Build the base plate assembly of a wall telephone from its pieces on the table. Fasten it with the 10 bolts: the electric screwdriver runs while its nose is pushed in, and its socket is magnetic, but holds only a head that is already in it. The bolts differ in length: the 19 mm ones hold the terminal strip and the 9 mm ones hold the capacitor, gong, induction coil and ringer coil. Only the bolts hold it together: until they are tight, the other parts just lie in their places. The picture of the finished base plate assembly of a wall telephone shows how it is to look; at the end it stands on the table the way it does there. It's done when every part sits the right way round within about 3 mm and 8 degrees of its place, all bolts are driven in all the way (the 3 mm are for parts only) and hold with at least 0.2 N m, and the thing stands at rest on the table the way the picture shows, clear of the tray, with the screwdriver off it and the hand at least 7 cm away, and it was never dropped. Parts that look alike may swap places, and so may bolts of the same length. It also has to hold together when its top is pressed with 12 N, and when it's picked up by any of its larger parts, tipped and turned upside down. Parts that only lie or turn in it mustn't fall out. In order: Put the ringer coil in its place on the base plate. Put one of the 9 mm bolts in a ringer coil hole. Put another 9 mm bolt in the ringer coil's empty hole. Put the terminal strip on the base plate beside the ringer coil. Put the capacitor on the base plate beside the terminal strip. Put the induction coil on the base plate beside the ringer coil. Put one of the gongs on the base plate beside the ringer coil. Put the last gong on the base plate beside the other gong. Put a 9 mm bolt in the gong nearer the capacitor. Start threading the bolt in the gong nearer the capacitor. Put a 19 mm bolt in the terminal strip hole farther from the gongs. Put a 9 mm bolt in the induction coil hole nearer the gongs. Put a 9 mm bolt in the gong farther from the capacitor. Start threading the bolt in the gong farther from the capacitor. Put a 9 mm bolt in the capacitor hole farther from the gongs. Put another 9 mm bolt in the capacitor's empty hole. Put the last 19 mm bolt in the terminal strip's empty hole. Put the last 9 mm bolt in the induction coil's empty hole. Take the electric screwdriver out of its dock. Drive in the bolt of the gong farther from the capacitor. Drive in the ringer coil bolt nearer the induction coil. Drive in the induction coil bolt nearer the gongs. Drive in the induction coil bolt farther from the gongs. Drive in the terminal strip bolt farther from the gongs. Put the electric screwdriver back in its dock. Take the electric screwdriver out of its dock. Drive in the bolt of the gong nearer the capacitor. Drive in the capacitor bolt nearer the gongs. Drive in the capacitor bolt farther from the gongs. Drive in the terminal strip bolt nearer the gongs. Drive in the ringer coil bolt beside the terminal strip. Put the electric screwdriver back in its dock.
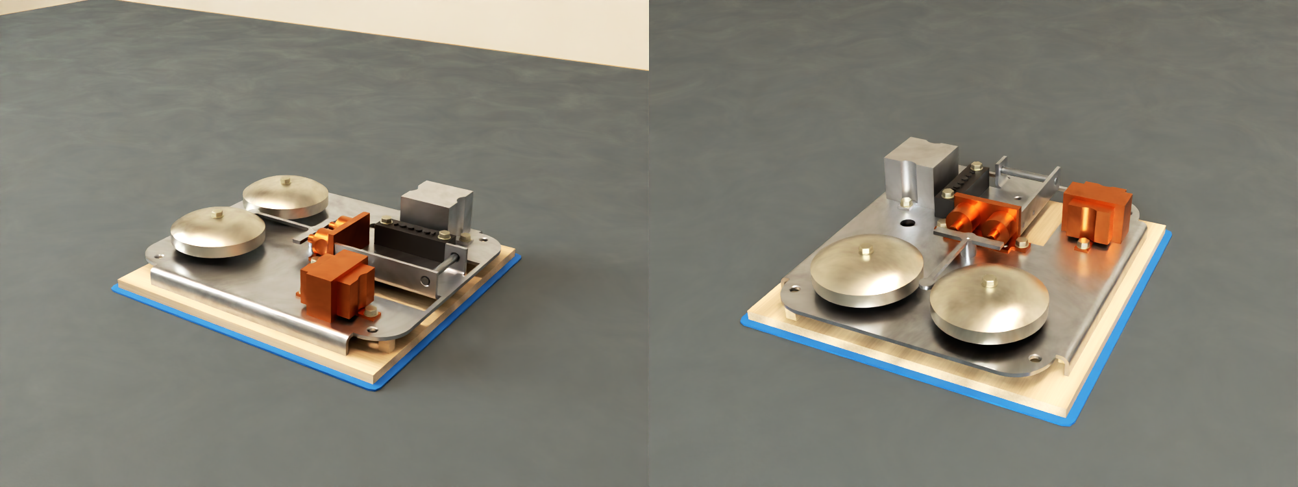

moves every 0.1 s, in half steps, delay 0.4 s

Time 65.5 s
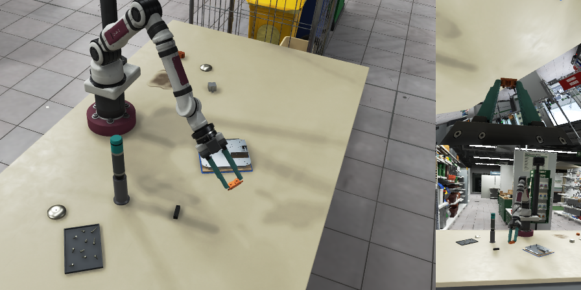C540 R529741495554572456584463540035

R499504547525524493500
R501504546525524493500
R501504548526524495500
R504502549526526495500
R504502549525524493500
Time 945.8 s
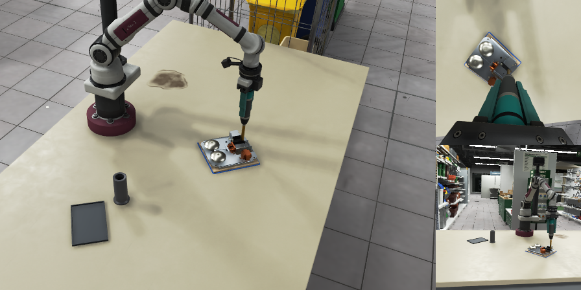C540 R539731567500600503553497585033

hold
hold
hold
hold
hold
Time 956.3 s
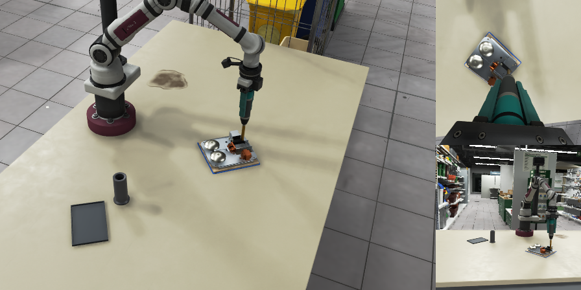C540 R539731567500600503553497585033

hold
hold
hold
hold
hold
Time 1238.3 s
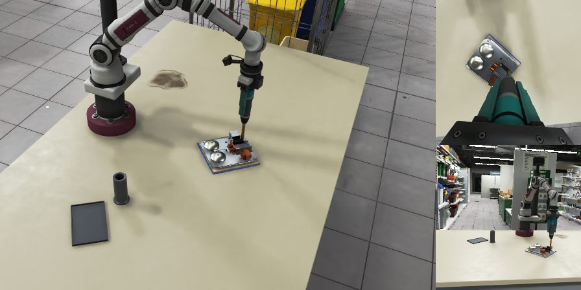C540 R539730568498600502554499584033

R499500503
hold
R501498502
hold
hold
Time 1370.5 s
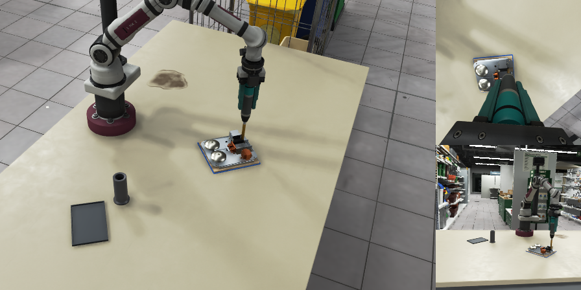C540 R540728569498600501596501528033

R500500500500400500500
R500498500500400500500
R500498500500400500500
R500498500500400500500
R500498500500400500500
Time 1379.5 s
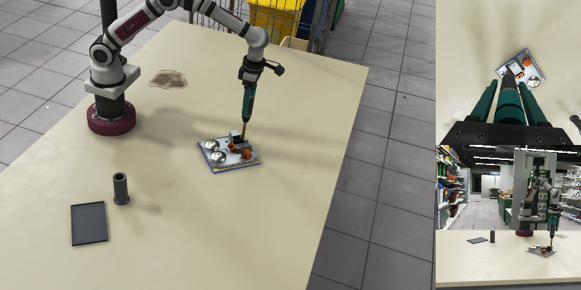C540 R540728569499600502467501406048

hold
R500500500500500500497
hold
R500500500500500500497
hold
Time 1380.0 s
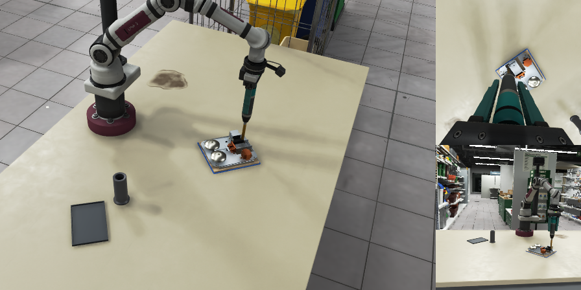C540 R541728569499600503467502406041

R500500500500500500497
hold
R501500502500500500497
hold
R499500503
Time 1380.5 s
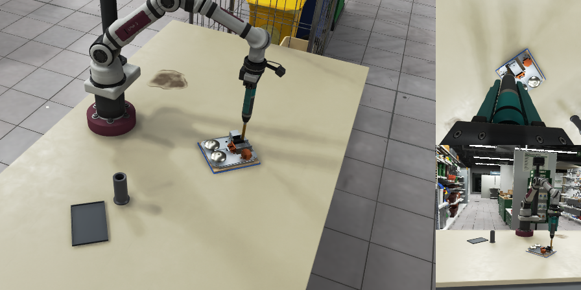C540 R541728568499600503467502406034

R495500504498500496496
R493500505498500495508
hold
R500500500502488499500
R500500500500464500500
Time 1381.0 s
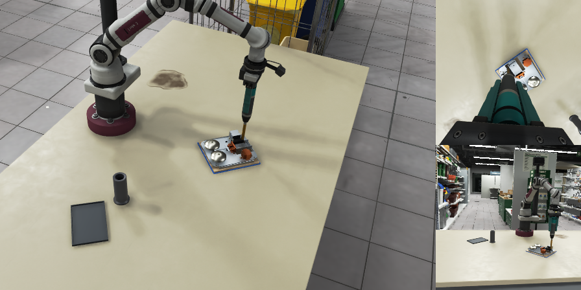C540 R540728569499600501467501406033

R501500502500438500500
R500500500501418502500
R500500500501406502500
R498500501500400500500
R498500501500400500500
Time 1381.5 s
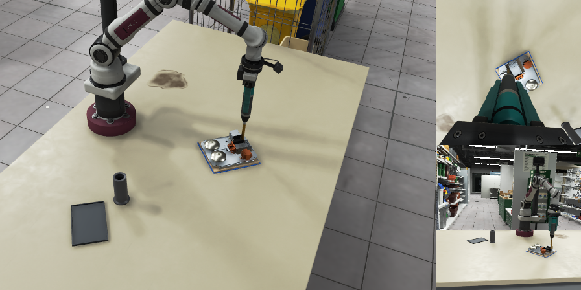C540 R540728569501600500486501401033

R500500500501400502500
R500498500501400502500
R497498499500400500500
R498498501500400500500
R500498500501400502500
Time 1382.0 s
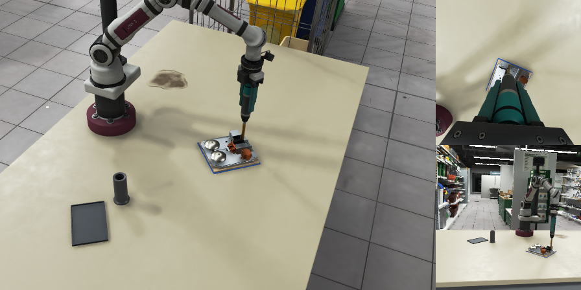C540 R539728569500600501570501428033

R502498499501400502500
R502500499500400500500
R501498502500400500500
R501498502500400500500
R500498500500400500500
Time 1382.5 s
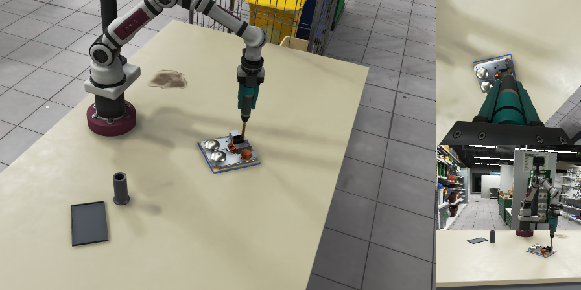C540 R540728569499600501599501516033

R500498500500400500500
R500498500500400500500
R500500500500400500500
R500500500500400500500
R500500500500400500500
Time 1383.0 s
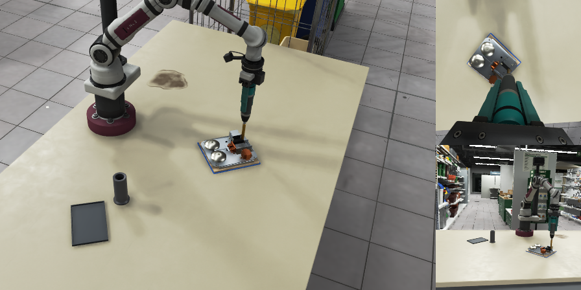C540 R540728569499600499544501590033

R500500500500400500500
R500498500500400500500
R500498500500400500500
R500498500500400500500
R501500502500400500500
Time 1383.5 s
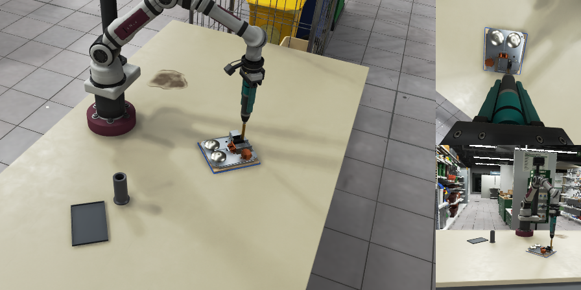C540 R540728569499600498451501587033

R501500502500400500500
R501500502500400500500
R500500500502400499500
R500500500503408501500
R500500500503424501500
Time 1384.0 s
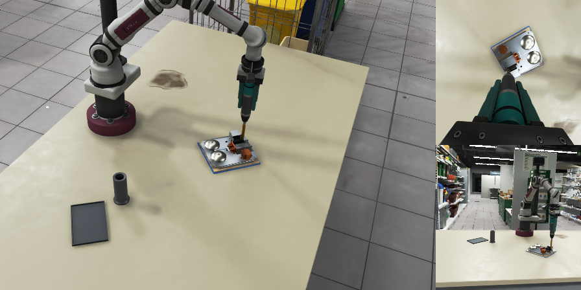C540 R540728569501600498401501510033

R500500500500448500500
R500500500500476500500
hold
hold
hold
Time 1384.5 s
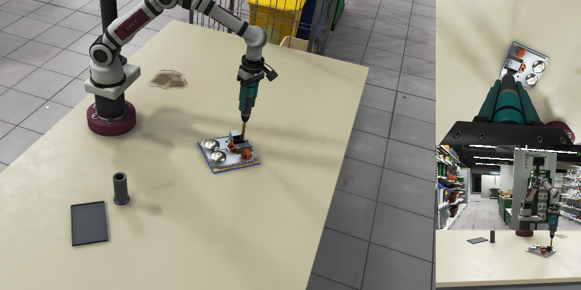C540 R540728569501600500425501434033

hold
hold
hold
hold
hold
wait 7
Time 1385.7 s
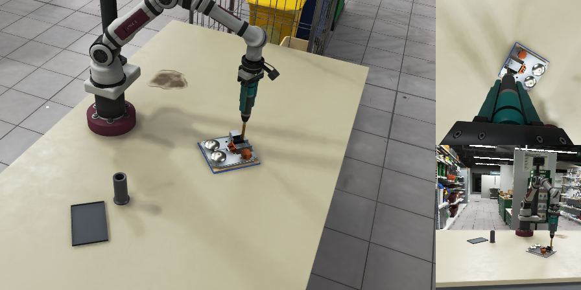C540 R540728569501600500429501430033

hold
hold
hold
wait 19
R500500500500500500517
hold
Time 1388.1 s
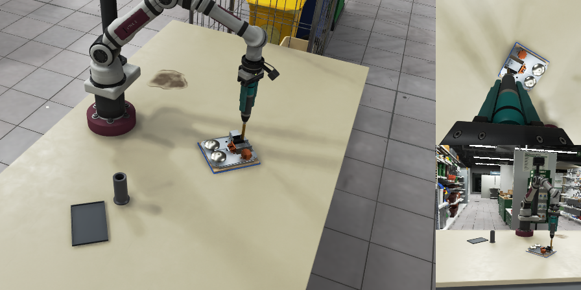C540 R540728569501600500429501430033

hold
hold
hold
hold
hold
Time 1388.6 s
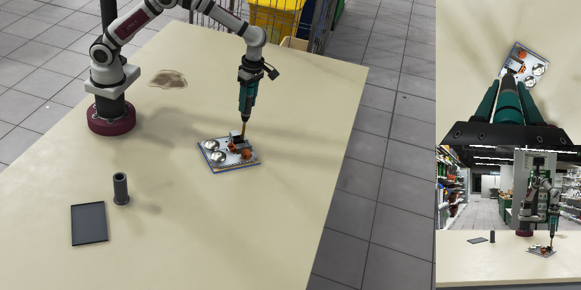C540 R540728569501600500429501430047

hold
R500502500500508500500
R500502500500532500500
R500500500502560499500
R500500500502582499500
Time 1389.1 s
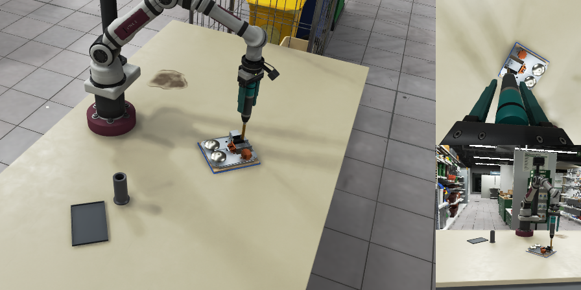C540 R540728569501600500429501430050

R500500500500594500500
R500500500500598500500
R500500500500600500500
R500500500500602500500
R500500500500600500500
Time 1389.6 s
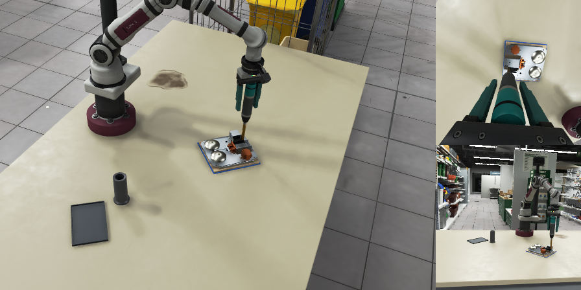C540 R540728569501600500404501473050

R500500500500600500500
R500500500500600500500
R500500500500600500500
R500500500500600500500
R500500500502600499500
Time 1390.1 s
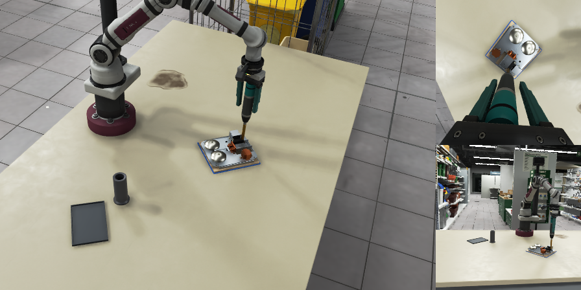C540 R540728569501600499423501563050

R498500501502600499500
R498498501500600500500
R500498500500600500500
R500500500502600499500
R499502498502600499500
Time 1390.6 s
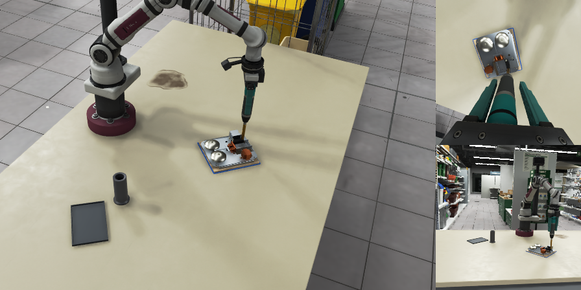C540 R540728569499600499507501600050

R500500500500600500500
R501500502500600500500
R501500502500600500500
R500500500502600499500
R500500500502600499500
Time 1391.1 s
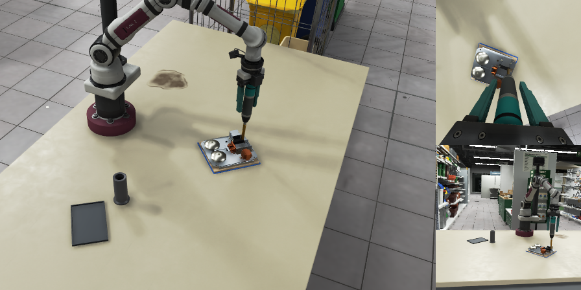C540 R540728568499600500586501551050

R500500500500600500500
R500500500500600500500
R500500500500600500500
R502500499500600500500
R502500499499600498500
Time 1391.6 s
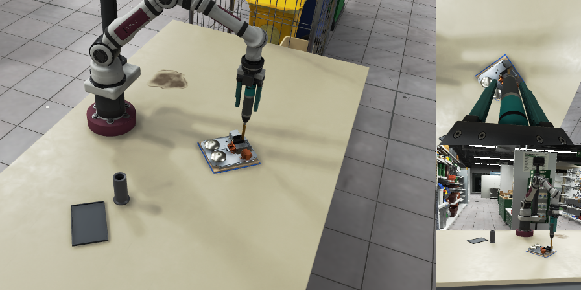C540 R540728569499600502591501459050

R500498500499600498500
R500498500500594500500
R500500500500578500500
R500500500500554500500
R500500500500526500500
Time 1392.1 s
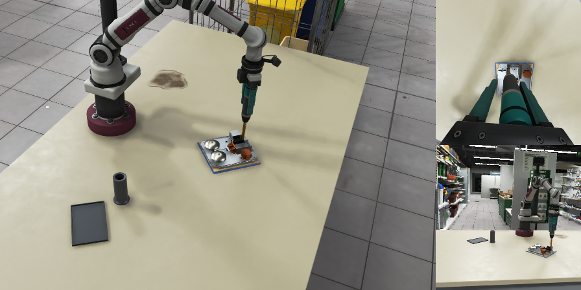C540 R540728569501600501519501402050

R500500500500508500500
hold
hold
hold
hold
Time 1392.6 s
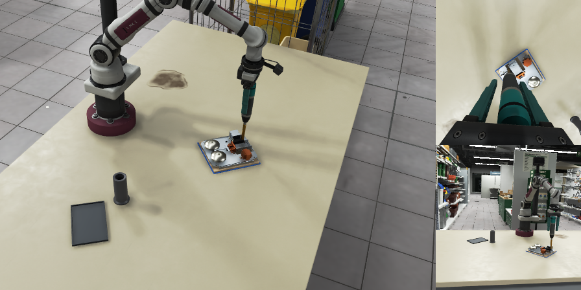C540 R540728569501600501467501406050

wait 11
R501500497501500502497
R502500495503500503496
R502502495505500502508
R501502497503500501508
R500500500500500500497
hold
R500500500500500500497
hold
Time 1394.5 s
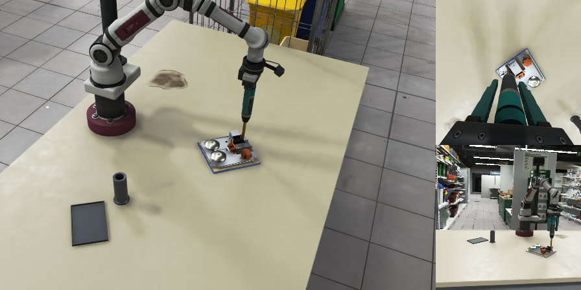C540 R540728568500600503467503406047

R500500500500500500497
hold
R500498500500500500497
hold
R500500500500500500497
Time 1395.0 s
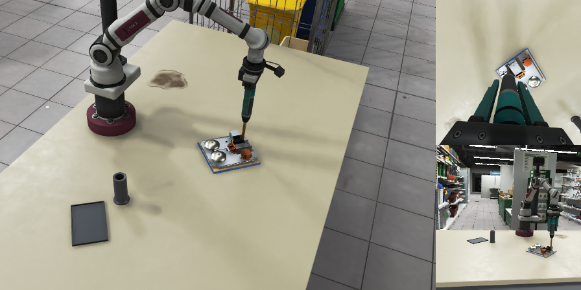C540 R540728568500600503467503406041

hold
R500500500500500500497
hold
R498500501
R497500503497500497496
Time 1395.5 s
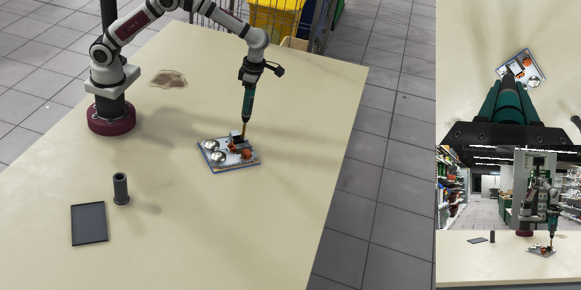C540 R540728568500600503467503406033

R496500506496500495508
hold
R500502500500488500500
R500502500500464500500
R500502500500440500500
R503502501500418500500
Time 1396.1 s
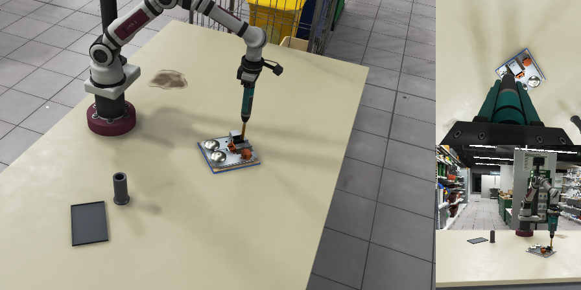C540 R539728569501600501467502406033

R500502500500404500500
R500502500500400500500
R500500500500400500500
R500500500500400500500
R500502500500400500500
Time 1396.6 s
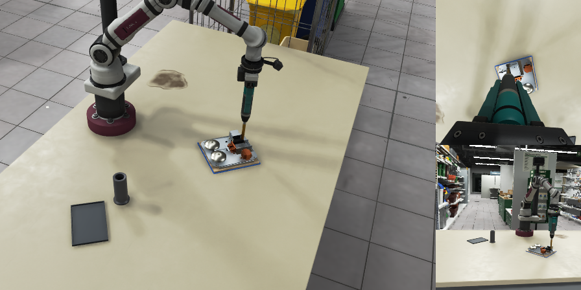C540 R539728569501600501509501400033

R500502500500400500500
R500502500500400500500
R500502500501400502500
R500502500501400502500
R500502500500400500500
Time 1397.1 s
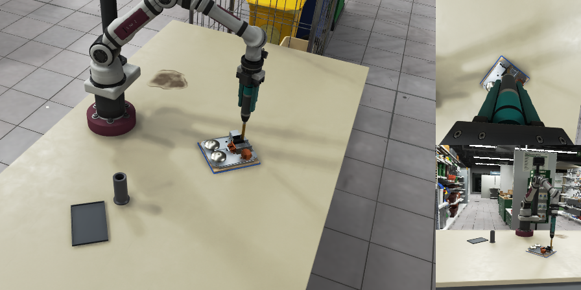C540 R539728569500600501587501451033

R501502502500400500500
R501502502500400500500
R498502501500400500500
R498502501500400500500
R500502500501400502500
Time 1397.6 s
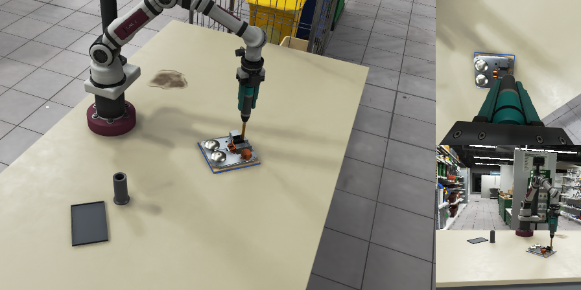C540 R540728568499600501590501543033

R500502500499400503500
R500502500500400500500
R500500500500400500500
R501502502500402500500
R500502500500400500500
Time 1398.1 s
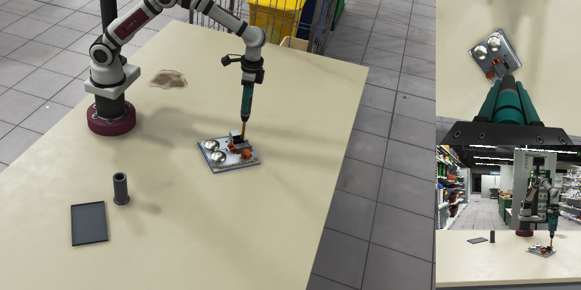C540 R540728568499600499517501599033

R500500500500400500500
R500500500500400500500
R500500500500400500500
R500500500500400500500
R502502499500400500500
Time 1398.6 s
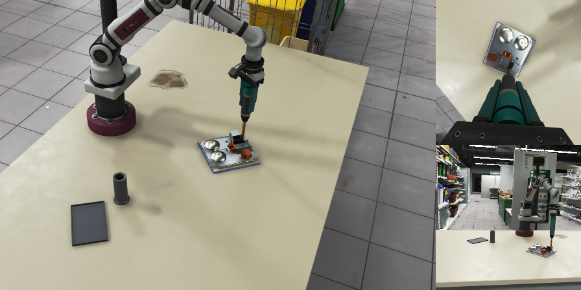C540 R540728569500600499436501577033

R502500499500400500500
R500500500500408500500
R500500500499424498500
R500502500499448498500
R502502499500476500500
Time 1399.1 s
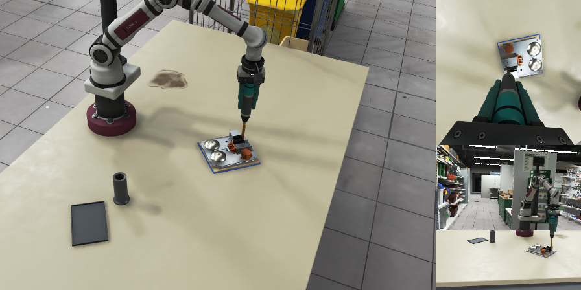C540 R540728569501600500402501482033

hold
hold
R500500500
hold
hold
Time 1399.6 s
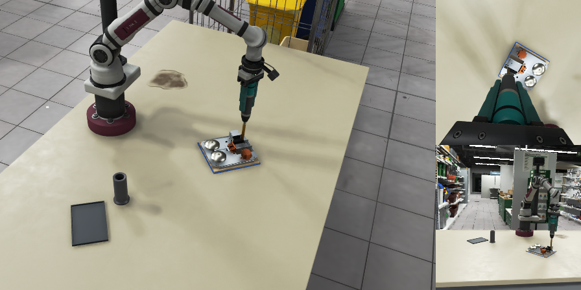C540 R540728569501600500429501430033

R500500500500500500517
hold
hold
hold
hold
hold
